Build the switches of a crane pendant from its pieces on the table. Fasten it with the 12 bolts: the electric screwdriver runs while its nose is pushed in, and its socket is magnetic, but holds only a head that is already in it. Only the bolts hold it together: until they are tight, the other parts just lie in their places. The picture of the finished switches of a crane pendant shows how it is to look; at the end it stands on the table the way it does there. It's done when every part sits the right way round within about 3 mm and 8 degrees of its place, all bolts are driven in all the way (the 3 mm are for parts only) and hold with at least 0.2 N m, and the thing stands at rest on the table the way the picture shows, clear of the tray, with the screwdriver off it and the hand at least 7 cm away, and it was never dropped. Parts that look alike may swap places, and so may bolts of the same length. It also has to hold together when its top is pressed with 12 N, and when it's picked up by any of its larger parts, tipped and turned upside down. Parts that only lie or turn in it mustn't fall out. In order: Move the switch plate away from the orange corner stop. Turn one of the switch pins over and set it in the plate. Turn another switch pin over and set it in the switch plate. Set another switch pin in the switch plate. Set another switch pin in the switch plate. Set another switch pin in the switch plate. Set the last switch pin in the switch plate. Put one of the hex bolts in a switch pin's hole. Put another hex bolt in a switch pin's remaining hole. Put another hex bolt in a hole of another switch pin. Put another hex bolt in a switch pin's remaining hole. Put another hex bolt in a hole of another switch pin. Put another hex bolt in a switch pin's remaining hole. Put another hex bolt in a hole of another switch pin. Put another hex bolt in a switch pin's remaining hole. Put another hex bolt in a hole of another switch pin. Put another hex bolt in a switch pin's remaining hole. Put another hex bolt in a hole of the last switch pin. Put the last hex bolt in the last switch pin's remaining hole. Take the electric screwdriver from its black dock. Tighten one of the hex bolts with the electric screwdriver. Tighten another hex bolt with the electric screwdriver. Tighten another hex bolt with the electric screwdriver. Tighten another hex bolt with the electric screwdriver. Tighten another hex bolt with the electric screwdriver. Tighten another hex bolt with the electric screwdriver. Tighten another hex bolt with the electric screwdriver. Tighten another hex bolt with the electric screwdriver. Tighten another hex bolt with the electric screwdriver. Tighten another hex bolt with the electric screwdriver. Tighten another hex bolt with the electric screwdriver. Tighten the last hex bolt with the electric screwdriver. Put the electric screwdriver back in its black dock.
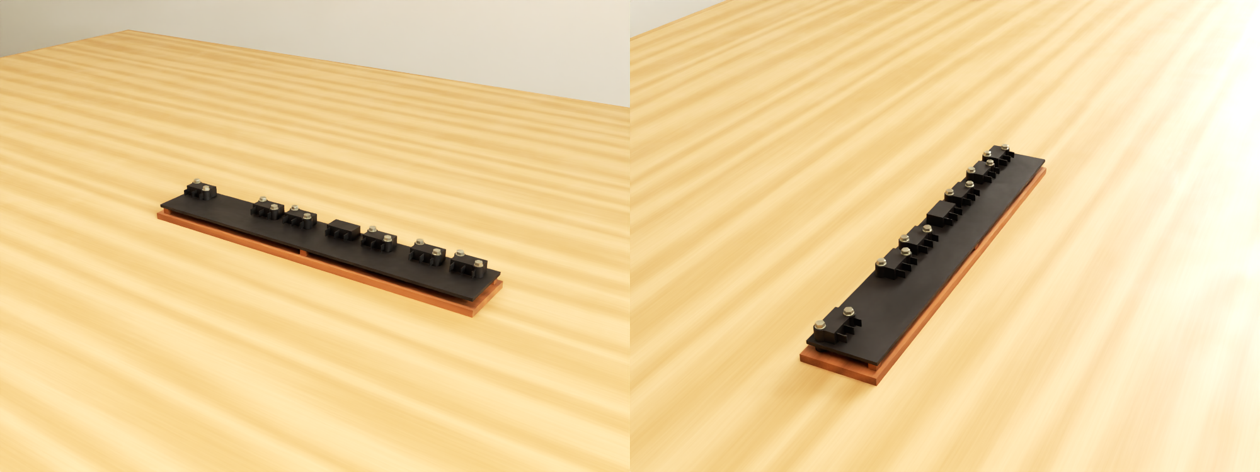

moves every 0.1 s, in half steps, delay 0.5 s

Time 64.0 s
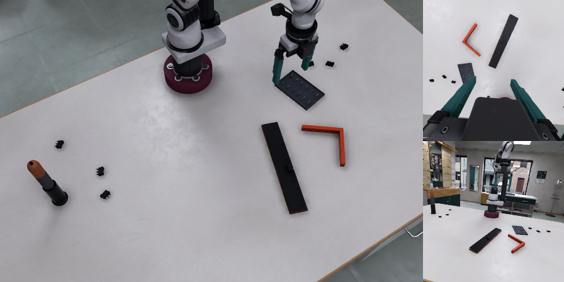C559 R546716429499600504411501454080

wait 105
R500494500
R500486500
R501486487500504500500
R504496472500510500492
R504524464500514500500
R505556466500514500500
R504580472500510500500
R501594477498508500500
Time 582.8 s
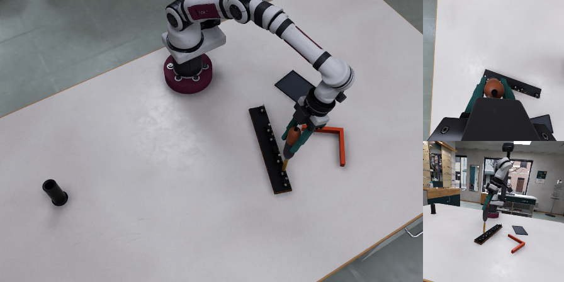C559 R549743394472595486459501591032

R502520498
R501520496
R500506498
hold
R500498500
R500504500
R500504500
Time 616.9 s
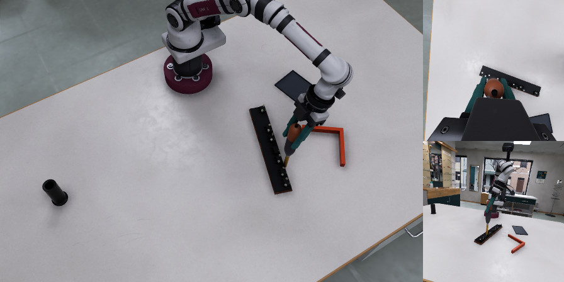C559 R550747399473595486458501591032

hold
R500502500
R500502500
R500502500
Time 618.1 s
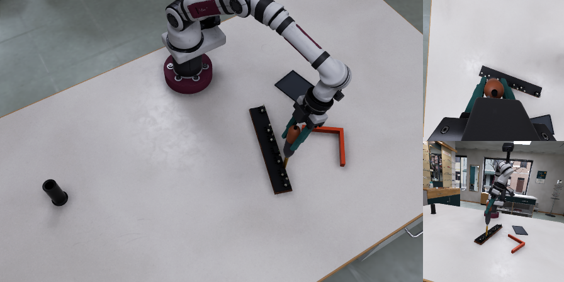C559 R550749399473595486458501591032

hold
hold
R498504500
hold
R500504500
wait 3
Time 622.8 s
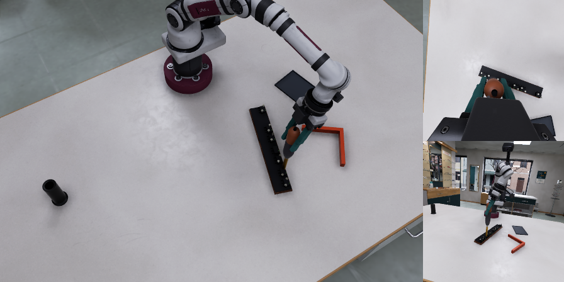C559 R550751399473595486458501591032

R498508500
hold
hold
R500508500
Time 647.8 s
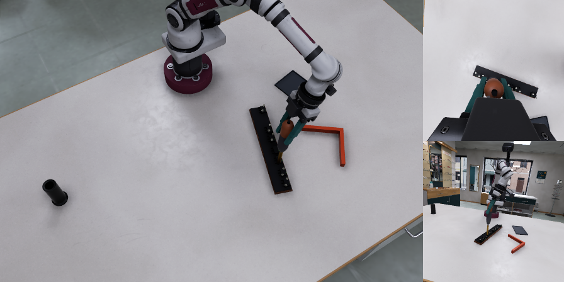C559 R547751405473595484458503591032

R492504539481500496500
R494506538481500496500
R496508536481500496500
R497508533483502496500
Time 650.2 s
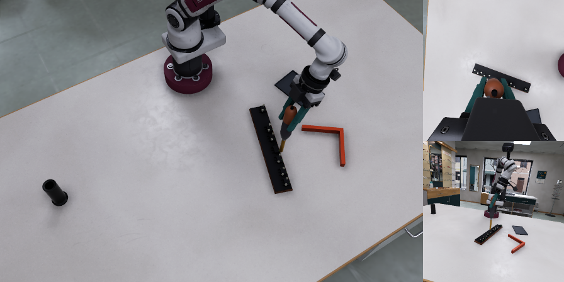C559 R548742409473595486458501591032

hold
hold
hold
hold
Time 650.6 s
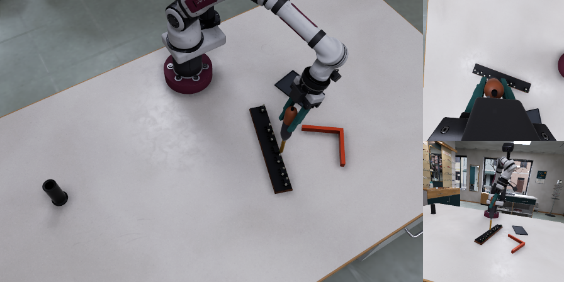C559 R548742409473595486458501591032

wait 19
R500502500
R501520504
R504528507
R504510507
R501494504
R500496500
R500504498
R500506500
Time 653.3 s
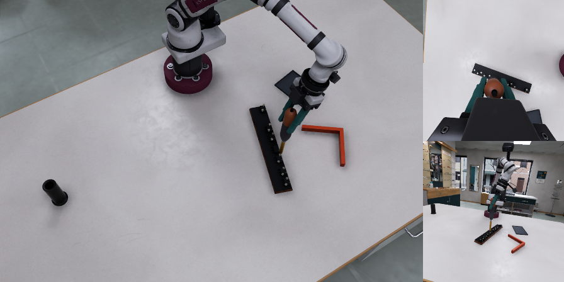C559 R548746410473595486458501591032

R500506500
R500506500
R500506500
R500504500
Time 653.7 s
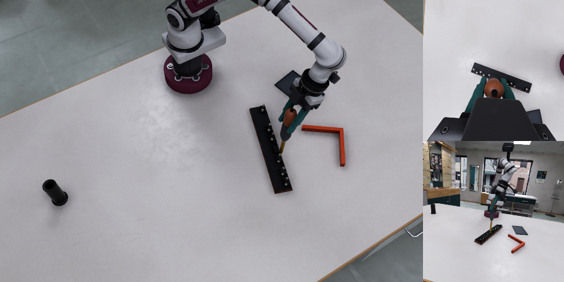C559 R548746410473595486458501591032

R498504500
R498504500
R500502500
R500502500
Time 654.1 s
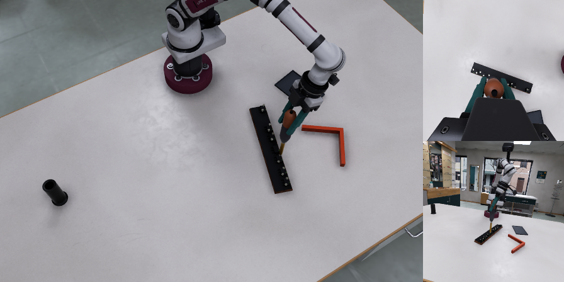C559 R548748410473595486458501591032

hold
R500504500
hold
hold
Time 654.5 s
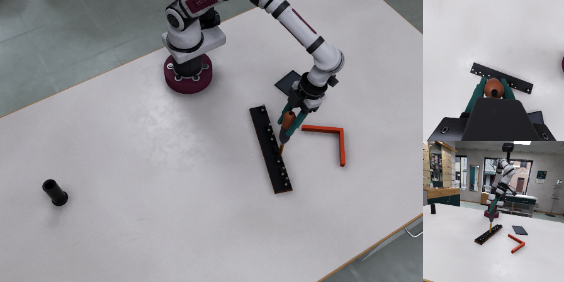C559 R548748410473595486458501591032

R500504500
hold
R500506500
hold
hold
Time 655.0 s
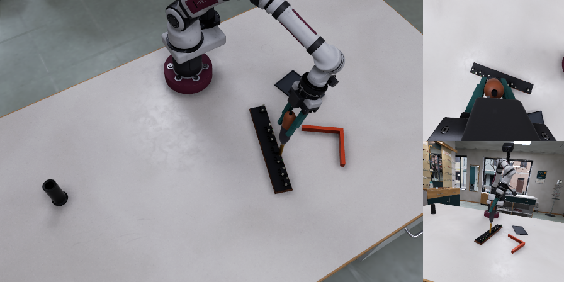C559 R548749410473595486458501591032

hold
hold
hold
hold
R500504500
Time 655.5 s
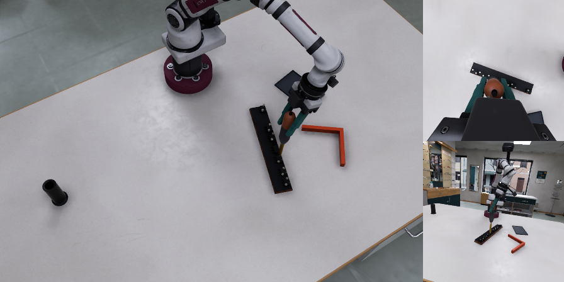C559 R548749410473595487458501591032

hold
hold
hold
hold
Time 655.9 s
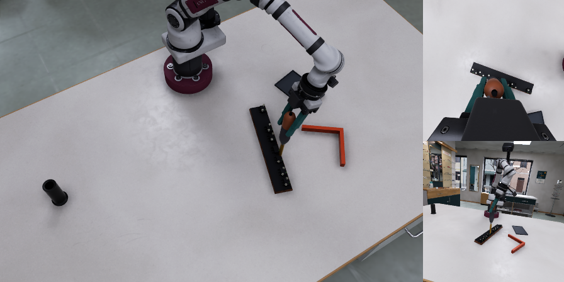C559 R548749410473595486458501591032

hold
hold
R500504500
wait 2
R500504500
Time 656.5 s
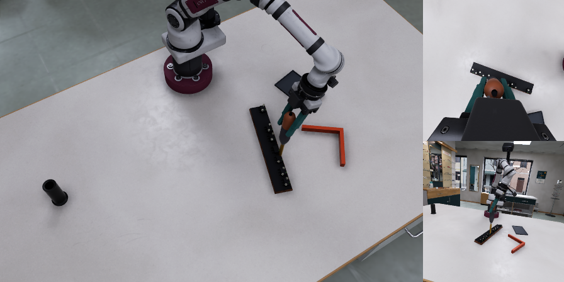C559 R548749410473595486458501591032

R500506500
hold
hold
hold
hold
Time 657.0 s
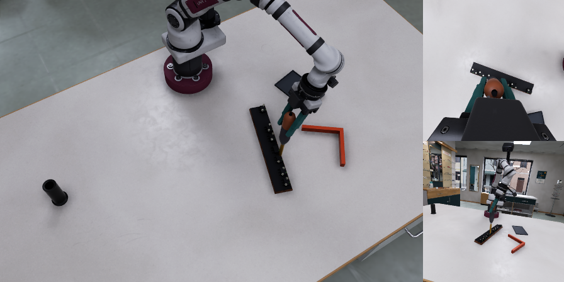C559 R548749410473595486458501591032

hold
R498506500
hold
hold
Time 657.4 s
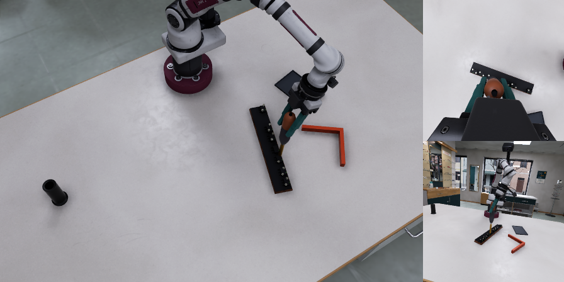C559 R548750410473595486458501591032

hold
hold
hold
R500504500
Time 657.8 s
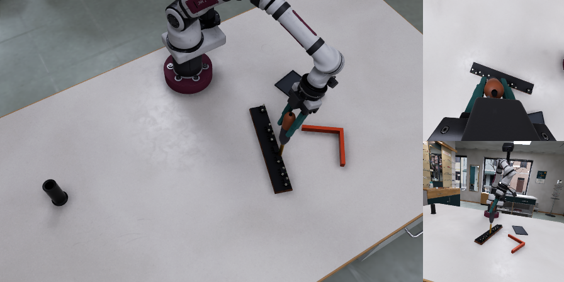C559 R548750410473595486458501591032

hold
hold
hold
R500506500
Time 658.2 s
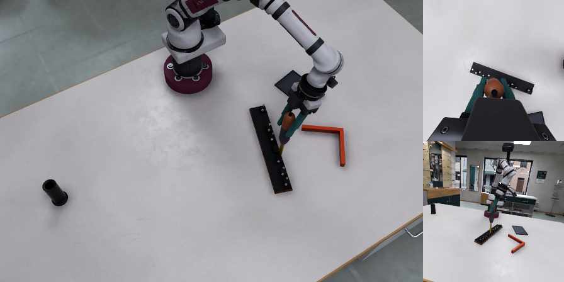C559 R548750410473595486458501591032

hold
R500504500
hold
hold
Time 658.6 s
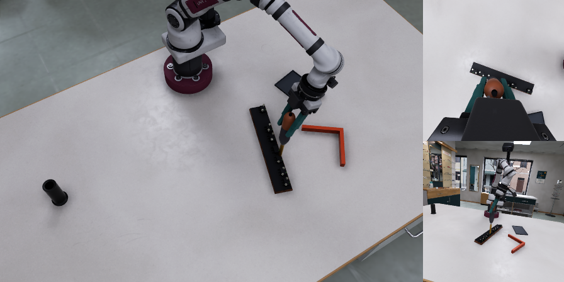C559 R548750410473595486458501591032

hold
R498506500
hold
R500504500
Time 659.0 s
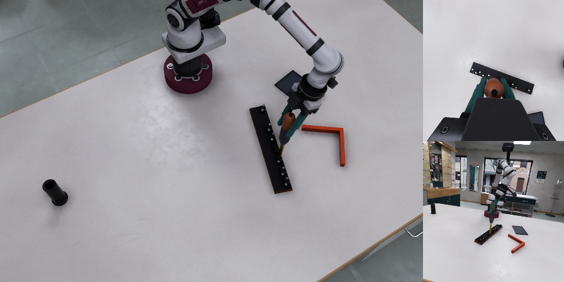C559 R548750410473595486458501591032

hold
hold
hold
hold
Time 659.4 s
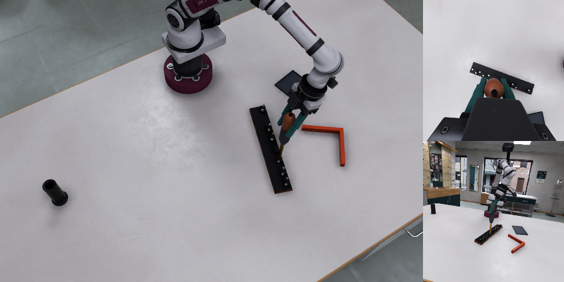C559 R548750410473595486458501591032

hold
hold
R500506500
hold
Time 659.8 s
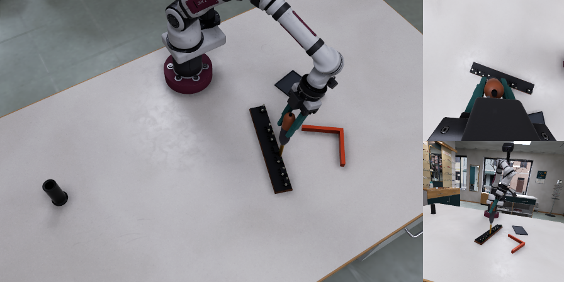C559 R548750410473595486458501591032

R498506500
R498506500
R500506500
R500508500
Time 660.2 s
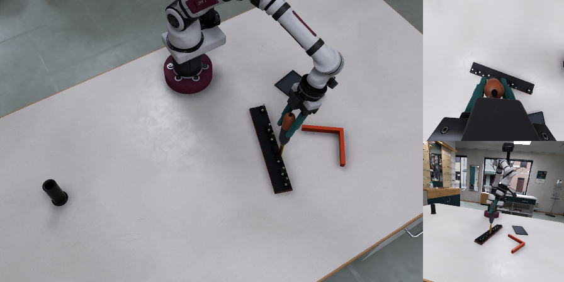C559 R548751410473595486458501591032

hold
hold
hold
hold
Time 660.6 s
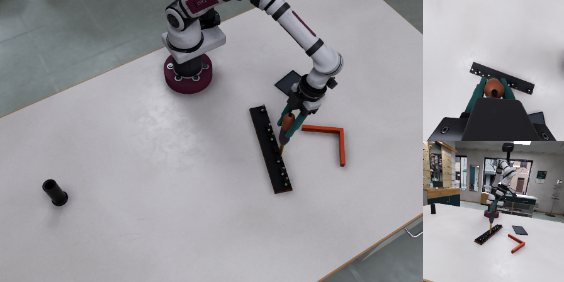C559 R548751410473595486458501591032

R500508498
hold
hold
R498506500
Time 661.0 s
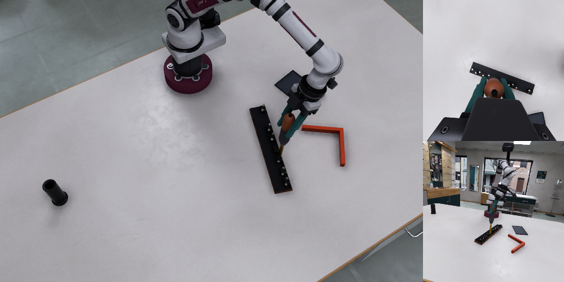C559 R548751410473595486458501591032

hold
hold
R500508500
hold
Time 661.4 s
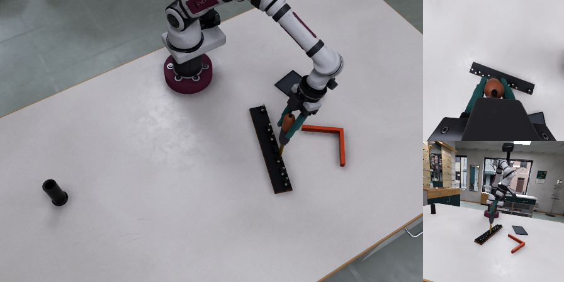C559 R548751410473595487458501591032

hold
hold
hold
hold
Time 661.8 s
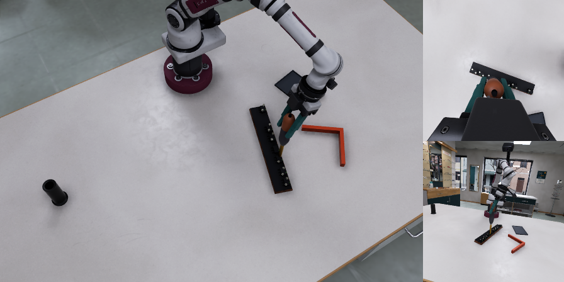C559 R548751410473595486458501591032

R498508500
hold
hold
hold
